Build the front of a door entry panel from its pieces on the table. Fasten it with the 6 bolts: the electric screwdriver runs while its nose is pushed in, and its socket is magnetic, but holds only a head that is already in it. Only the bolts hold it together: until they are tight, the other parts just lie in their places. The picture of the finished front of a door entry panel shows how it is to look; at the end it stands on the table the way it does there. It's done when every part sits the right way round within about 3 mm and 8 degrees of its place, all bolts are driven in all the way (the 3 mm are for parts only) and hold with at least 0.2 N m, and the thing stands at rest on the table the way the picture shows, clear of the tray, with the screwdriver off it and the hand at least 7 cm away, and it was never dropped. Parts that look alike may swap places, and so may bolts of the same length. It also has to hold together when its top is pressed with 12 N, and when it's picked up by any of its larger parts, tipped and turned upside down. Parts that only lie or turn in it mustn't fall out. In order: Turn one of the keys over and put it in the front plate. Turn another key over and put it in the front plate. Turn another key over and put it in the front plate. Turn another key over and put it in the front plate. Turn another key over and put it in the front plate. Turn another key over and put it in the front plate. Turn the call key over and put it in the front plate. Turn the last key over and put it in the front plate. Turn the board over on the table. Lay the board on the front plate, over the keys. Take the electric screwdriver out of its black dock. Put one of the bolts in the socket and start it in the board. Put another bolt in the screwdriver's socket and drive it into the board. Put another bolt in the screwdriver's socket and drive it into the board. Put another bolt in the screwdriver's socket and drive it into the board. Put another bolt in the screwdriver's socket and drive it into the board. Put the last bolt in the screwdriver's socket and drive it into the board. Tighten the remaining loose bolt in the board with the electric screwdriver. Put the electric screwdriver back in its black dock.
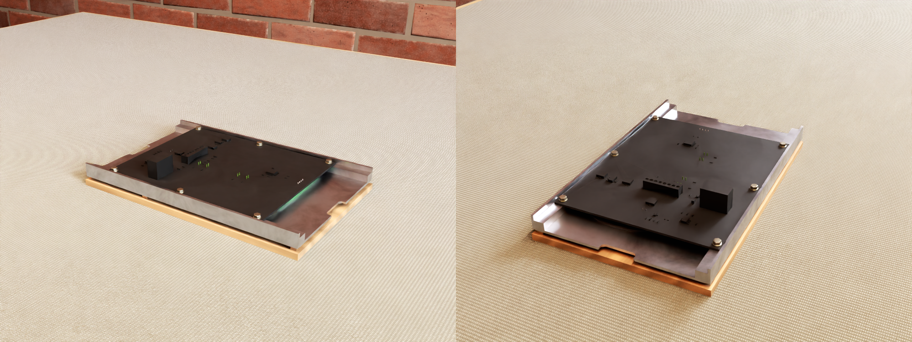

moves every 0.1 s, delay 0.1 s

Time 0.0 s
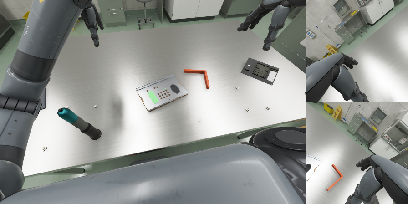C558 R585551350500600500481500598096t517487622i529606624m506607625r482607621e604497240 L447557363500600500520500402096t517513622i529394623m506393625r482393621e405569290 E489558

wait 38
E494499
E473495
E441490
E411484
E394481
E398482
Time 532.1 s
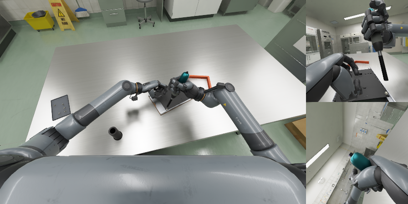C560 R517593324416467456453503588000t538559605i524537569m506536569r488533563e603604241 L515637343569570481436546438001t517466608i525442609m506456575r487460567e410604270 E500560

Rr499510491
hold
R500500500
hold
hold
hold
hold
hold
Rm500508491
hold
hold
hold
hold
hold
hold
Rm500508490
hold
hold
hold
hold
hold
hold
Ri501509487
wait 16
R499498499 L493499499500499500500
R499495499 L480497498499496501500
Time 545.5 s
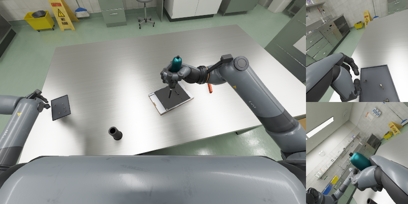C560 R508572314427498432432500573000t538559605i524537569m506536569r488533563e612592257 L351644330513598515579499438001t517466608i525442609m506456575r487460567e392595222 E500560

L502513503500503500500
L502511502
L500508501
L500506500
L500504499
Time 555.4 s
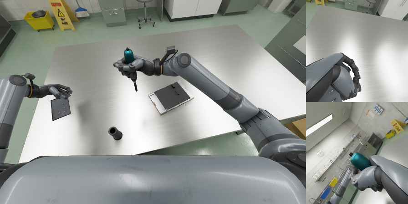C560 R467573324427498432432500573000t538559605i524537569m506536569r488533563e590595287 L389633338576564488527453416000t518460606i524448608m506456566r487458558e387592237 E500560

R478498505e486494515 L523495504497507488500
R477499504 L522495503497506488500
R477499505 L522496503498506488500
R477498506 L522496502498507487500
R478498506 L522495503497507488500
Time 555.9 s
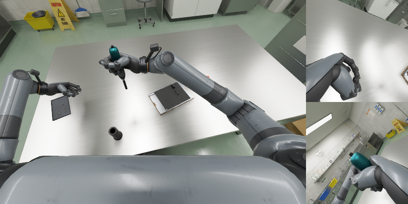C560 R454572327427498432432500573000t538559605i524537569m506536569r488533563e580593295 L401630340586545475504445416000t518460606i524448608m506456566r487458558e389594245 E500560

R478500505m500507489 L523495503497506488500
R478499505 L524495503498506488500
R478499505 L523495502498506488500
R479499504 L524496502497506488500
R481500504 L524497502497506488500
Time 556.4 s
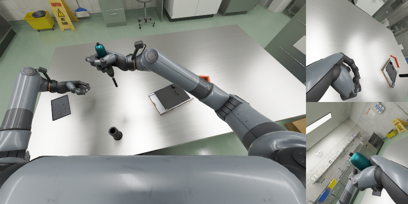C560 R442572329427498432432500573000t538559605i524537569m506536569r488533563e570592299 L414627341590523463481443420000t518460606i524448608m506456566r487458558e393597253 E500560

R483499504e487494508 L524497503497506488500
R485499504 L524496503497505488500
R486499503m500508490 L524496502497505488500
R487500503 L523496502497505488500
R488499503 L523496501497505488500
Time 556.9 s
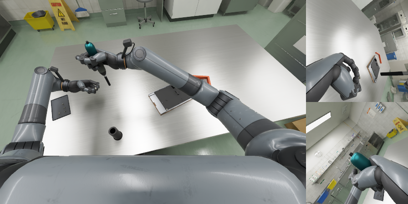C560 R432572332427498432432500573000t538559605i524537569m506536569r488533563e562590302 L428623342588498452459446427000t518460606i524448608m506456566r487458558e399601260 E500560

R490499503 L522496501497505488500
R491499502 L519496501497504489500
R492499501 L516496501497504491500
R493499502 L512496501498503493500
R495499502 L508496500499502494500
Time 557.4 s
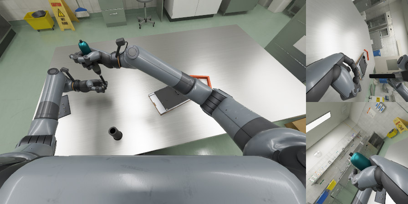C560 R428572333427498432432500573000t538559605i524537569m506536569r488533563e557589303 L436621342583481447445451432000t518460606i524448608m506456566r487458558e404603265 E500560

R495499501501500499500 L506496500499501496500
R495499501 L505495500499501497500
R497499500 L503495500
hold
hold
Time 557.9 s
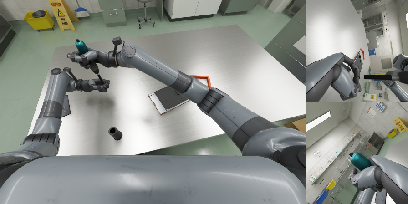C560 R426572333427499432432500573000t538559605i524537569m506536569r488533563e555589304 L438619343581477446442453434000t518460606i524448608m506456566r487458558e406603266 E500560

R500499500
hold
Rm500508491
hold
Lt502498499
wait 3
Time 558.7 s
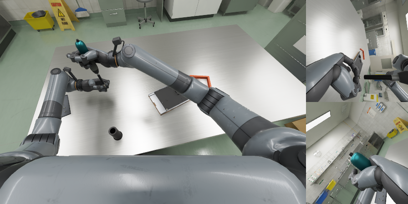C560 R426572333427499432432500573000t538559605i524537569m506536569r488533563e555589304 L438619343581477446442453434000t518460606i524448608m506456566r487458558e405603266 E500560

Lt501497499
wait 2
L500498500500500499500
L500496502499501498500
L500494502499501497500
Rm500508490 L500494501
L500496500
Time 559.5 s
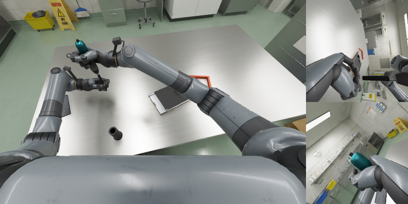C560 R426572333427499432432500573000t538559605i524537569m506536569r488533563e555589304 L438617343579474445440454435000t518460606i524447608m506456566r487458558e406603267 E500560

L500497499
L500498499
hold
hold
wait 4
L501499499
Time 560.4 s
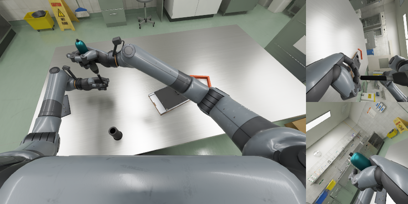C560 R426572333427499432432500573000t538559605i524537569m506536569r488533563e555589304 L438616343579474445440454435000t518460606i524447608m506456566r487458558e406603267 E500560

L502499499500500501500
L502499499501500502500
L501499499503498504500i500503499
L500499499504496507500
L499499499504495508500
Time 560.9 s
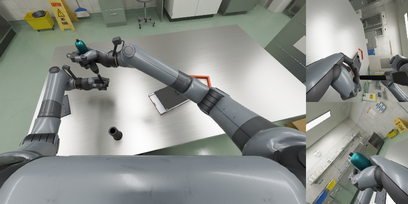C560 R426572333427499432432500573000t538559605i524537569m506536569r488533563e555589304 L438616343582481447445453431000t518460607i524448608m506456566r487458558e404603264 E500560

L499499499504495508500
L500499500503497505500
L500499500
Rr499510492
hold
